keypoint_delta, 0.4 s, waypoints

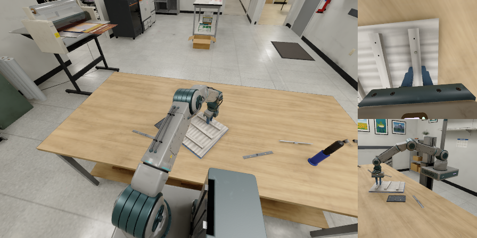R 213 750 684, -1 100 0, 70 0 72, 21. Base. Head -80 47. Camera 785, 0 73 68, 100 0 0

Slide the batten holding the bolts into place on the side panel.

R500500500506500507494500493 B500500500
